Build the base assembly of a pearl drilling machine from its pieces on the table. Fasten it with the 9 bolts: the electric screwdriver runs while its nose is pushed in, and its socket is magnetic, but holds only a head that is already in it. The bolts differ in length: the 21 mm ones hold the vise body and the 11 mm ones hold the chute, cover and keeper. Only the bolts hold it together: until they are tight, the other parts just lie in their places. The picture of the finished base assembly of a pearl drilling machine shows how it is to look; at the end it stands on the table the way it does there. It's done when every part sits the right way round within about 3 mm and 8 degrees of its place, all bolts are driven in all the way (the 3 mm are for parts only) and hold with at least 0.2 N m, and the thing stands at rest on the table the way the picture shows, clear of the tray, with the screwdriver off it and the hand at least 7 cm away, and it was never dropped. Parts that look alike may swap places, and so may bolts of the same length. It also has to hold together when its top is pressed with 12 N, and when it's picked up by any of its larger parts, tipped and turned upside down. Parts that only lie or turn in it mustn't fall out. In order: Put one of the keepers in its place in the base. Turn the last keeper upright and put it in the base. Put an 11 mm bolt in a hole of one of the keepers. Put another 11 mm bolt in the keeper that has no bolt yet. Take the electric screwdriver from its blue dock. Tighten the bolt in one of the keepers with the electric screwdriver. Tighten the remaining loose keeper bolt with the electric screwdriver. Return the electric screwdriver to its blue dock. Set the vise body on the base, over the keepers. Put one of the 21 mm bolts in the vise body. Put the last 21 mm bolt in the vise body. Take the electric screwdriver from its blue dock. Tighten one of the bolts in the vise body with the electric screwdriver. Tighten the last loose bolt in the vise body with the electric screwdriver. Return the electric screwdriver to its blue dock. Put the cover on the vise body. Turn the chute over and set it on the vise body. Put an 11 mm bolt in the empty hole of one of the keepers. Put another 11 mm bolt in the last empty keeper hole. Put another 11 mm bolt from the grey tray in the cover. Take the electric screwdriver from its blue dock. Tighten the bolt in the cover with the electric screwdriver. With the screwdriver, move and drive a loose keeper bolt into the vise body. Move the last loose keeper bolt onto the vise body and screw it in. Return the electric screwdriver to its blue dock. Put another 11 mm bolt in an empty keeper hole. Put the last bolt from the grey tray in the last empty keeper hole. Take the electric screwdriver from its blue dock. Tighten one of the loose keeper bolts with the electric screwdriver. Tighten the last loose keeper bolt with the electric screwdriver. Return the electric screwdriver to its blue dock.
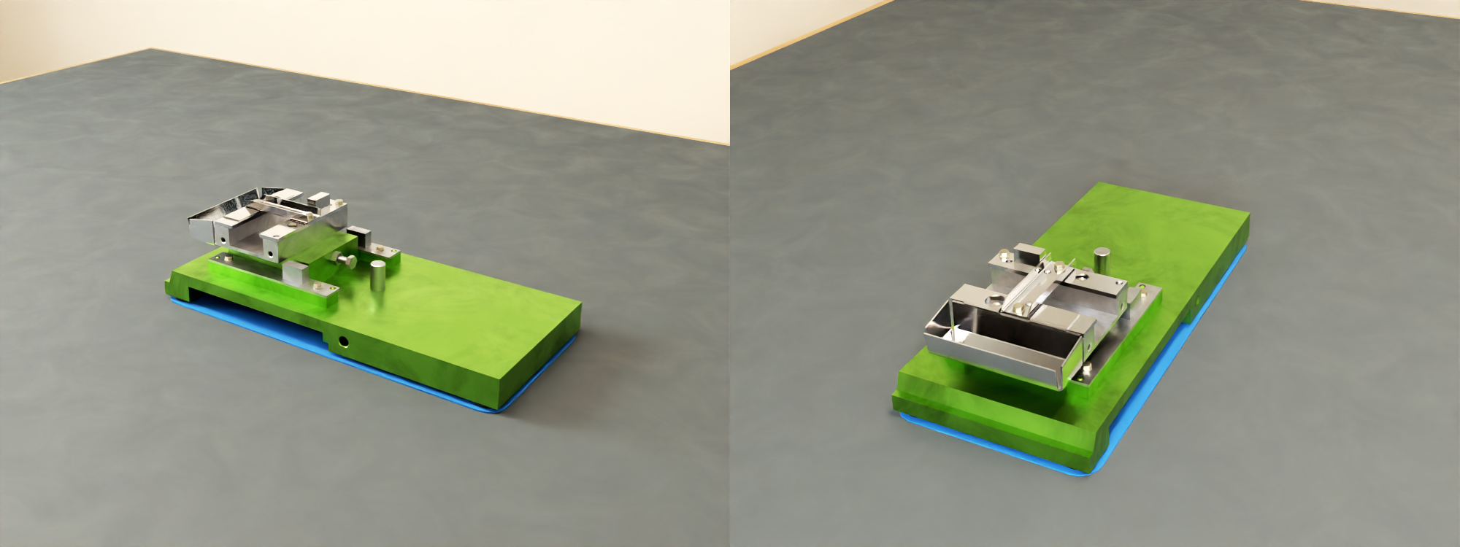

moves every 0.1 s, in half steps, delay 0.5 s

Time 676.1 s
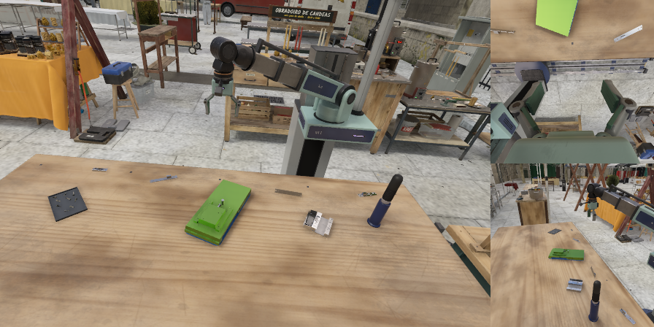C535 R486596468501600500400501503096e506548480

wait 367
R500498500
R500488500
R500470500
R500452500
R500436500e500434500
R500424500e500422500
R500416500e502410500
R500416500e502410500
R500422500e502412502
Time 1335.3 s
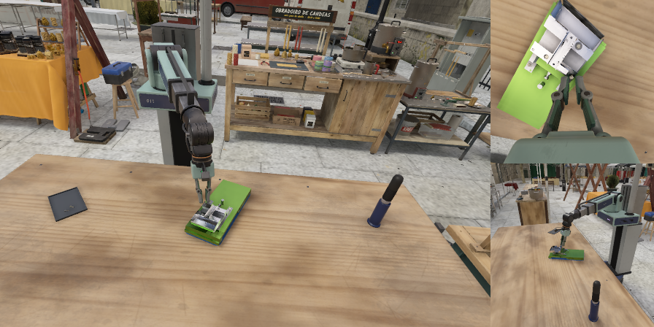C535 R476649410507597475404499471011e462591446

R596500502510500503500
R584504503508500502500
R570502504
R552500503504498500500
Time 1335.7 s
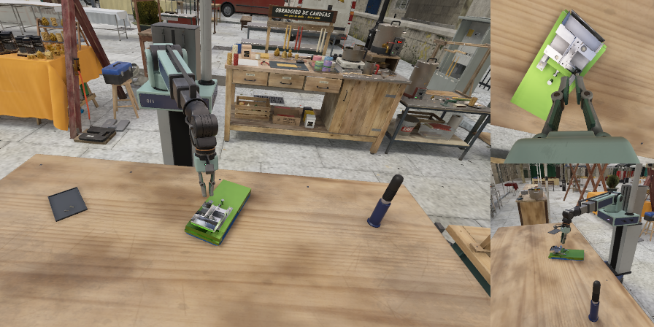C535 R481641410507597477404500471011e465585445

R538498502
hold
hold
R504500500500500500500
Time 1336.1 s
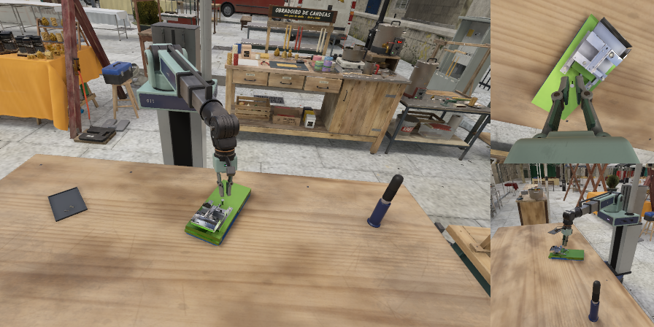C535 R495640410505598482404499471011e479583442

hold
hold
hold
hold
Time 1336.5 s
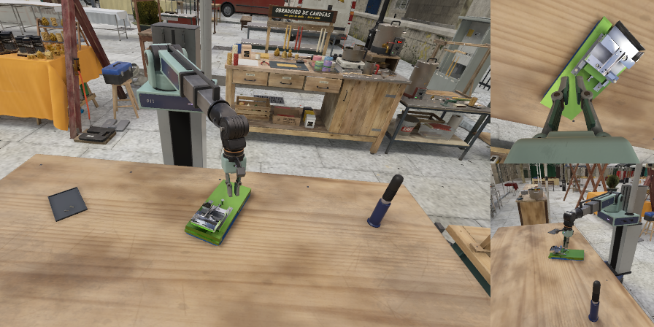C535 R501640410505598483404500470011e485583441

hold
B500508500
B500522500
B501539500
B501551500
B501556501
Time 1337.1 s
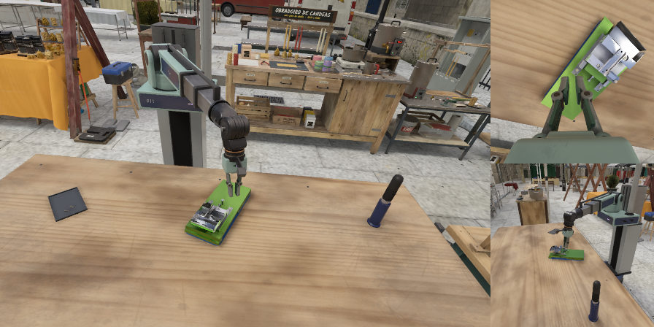C535 R501640410505598483404499470011e486583441

B502553501
B502544500
B500530500
hold
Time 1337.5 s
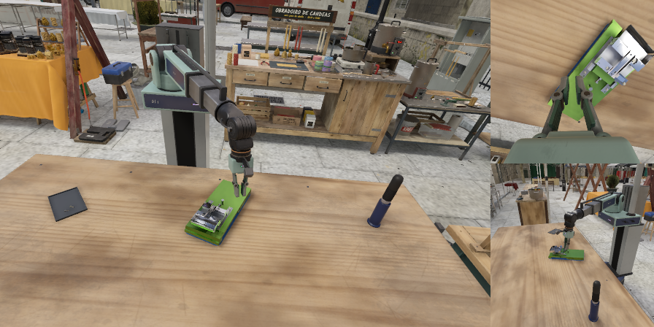C535 R512640410505598483404500470011e500583440

hold
hold
hold
R502500500
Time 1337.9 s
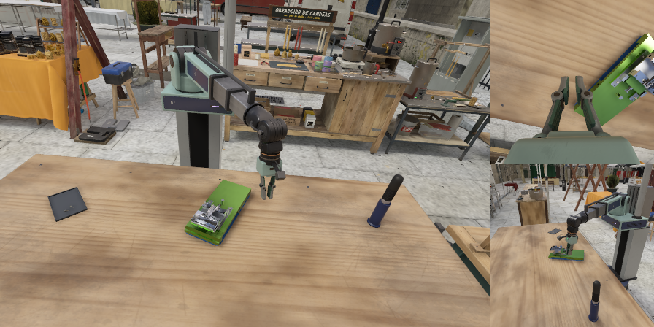C535 R532641409505598483404499470011e516583440

hold
hold
hold
hold
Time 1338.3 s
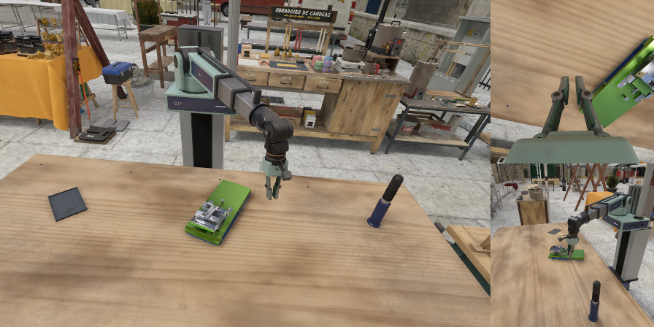C535 R534640409505598483404499470011e519583440

hold
hold
hold
hold
hold
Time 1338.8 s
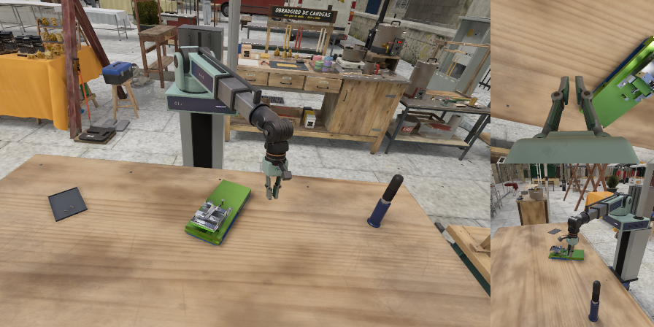C535 R535640409505598483405500470011e519583440

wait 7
R506496500
R516488499
R534474498502498500500
R556460499502494500500
R580448499502492500540
R602440500504488502540
R618432497504486502540
R626430497506484502540
R632432498508482502500
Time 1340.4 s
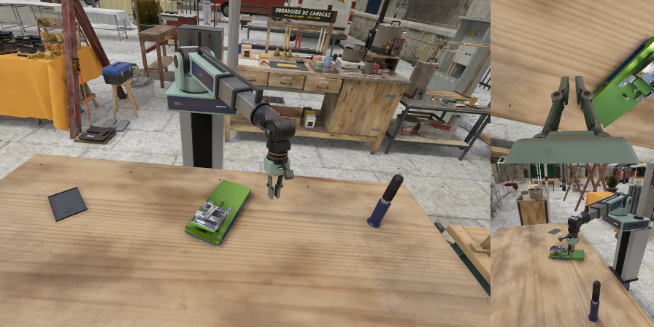C535 R537639409505598483405500470011e521582439

R636434498508482502500
R638438496508480502500
R639440494508480502500
R640446496508478504500
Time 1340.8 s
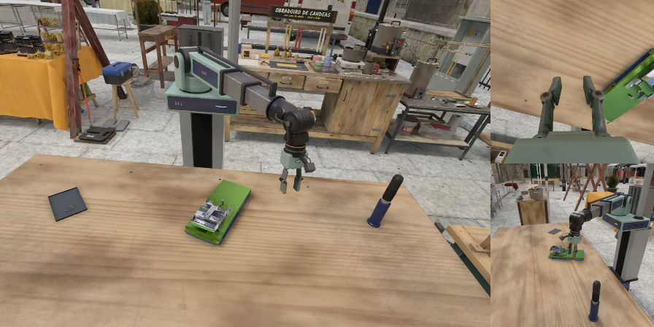C535 R551630409505599485406499465053e534574437

R642450496508478504500
R646456499506478504500
R648460499506480504500
R648466497506482504500
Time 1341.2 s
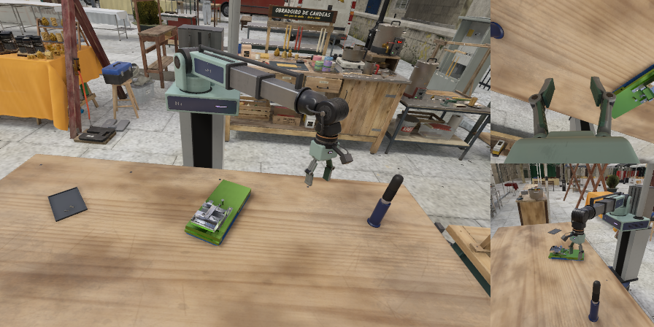C535 R572619408505599489410499456064e554564433

R648472497506482502500
R643480494506484502500
R632486496504486502500
R619492495504488502500
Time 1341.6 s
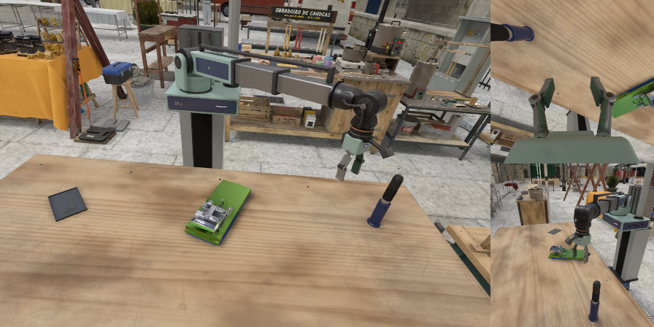C535 R594611407503600494416499445064e576557428

R600496498502490502500
R580500499
R560500500502496500500
R542502498
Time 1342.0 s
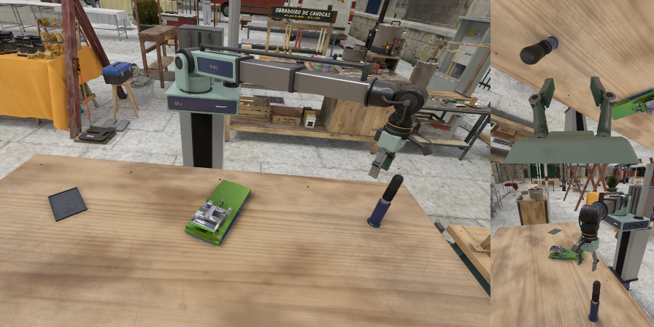C535 R618606407501600497422499437064e599552425

R524500497502498500500
hold
hold
hold
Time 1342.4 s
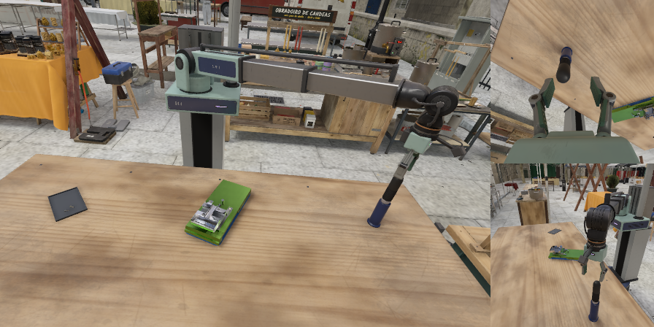C535 R635605406500600499426499433064e616551422

R500500500
hold
hold
hold
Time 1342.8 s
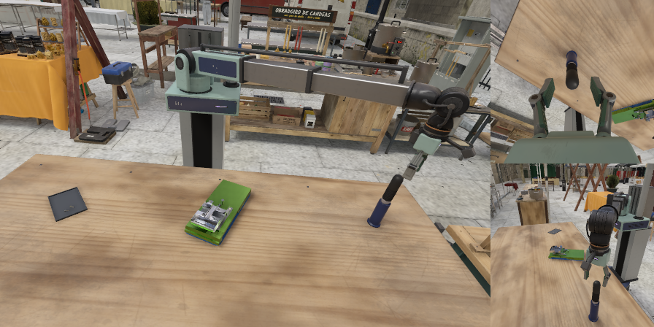C535 R640605406500600500427500432064e621551421

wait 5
R496502504500500500490
R489506511
R483518519
R477538525
R479562523
R485586515
R494596508
R498592502
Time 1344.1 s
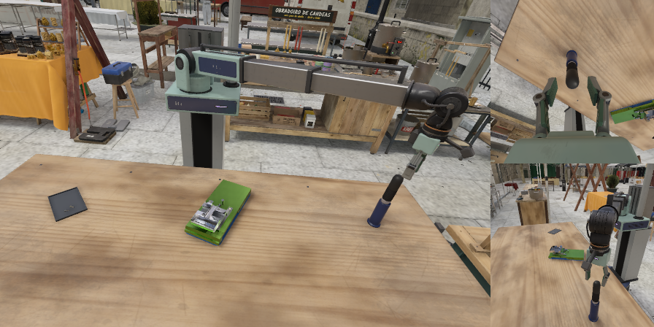C535 R640606407500600500427500432053e621551422

R498576500
R498558500
R500540500
R500522500
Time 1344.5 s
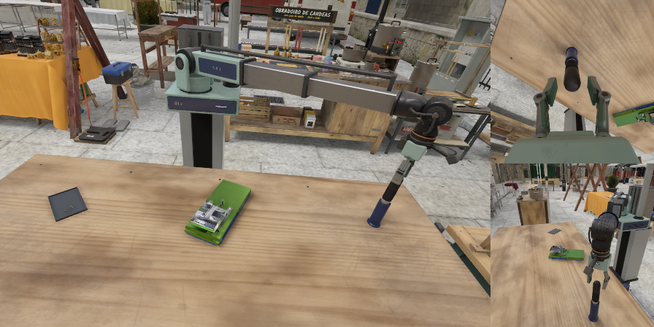C535 R637615410500600500427500432054e618558425

hold
hold
R500500500500500500460
R500500500500500500460
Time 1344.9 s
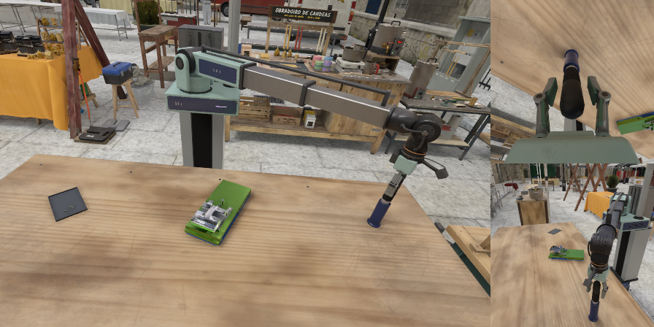C535 R636627410500600500427500432054e617570425

R500500500500500500460
R500502500498500500468
hold
hold
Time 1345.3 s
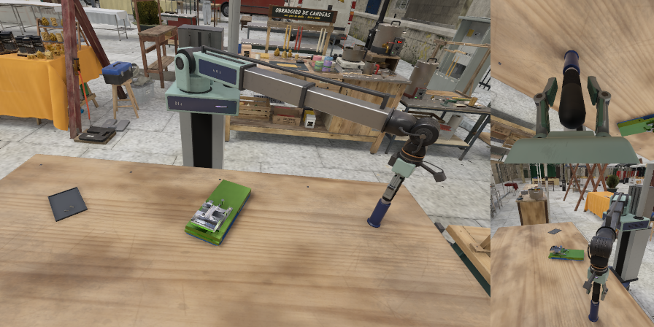C535 R636629410500600500427500432054e617573425

hold
hold
hold
hold
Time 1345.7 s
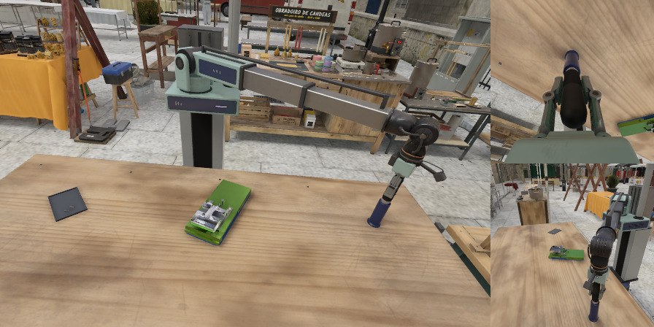C535 R636629410500600500427500432032e617573425

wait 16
R500494498
R500482500
R500460500
R498432500500500500500
R500404502
R500382500
R494366500
R484360499
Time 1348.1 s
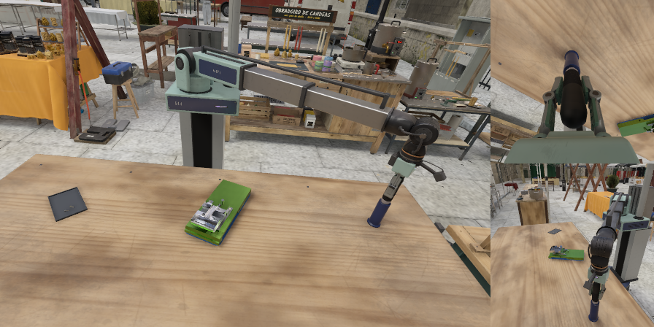C535 R637629410500600499427499432032e617572426

R456378497
R416412497
R380448495
R358472494
